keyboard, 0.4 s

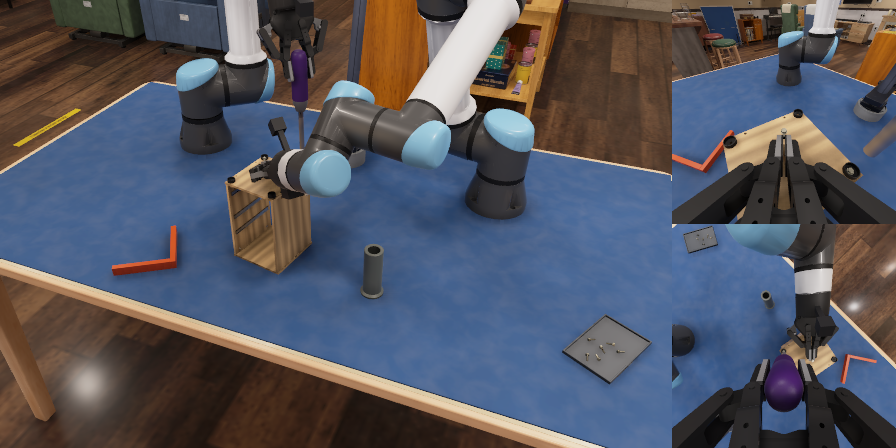R -69 423 1071, 14 94 -32, -92 1 -40, 31. L -133 620 1037, -43 42 80, 88 0 48, 2. Camera 845, 0 59 81, 100 0 0

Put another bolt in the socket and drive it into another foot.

R> a41 r19 s8 q5 x10 L> r5 w1 x1
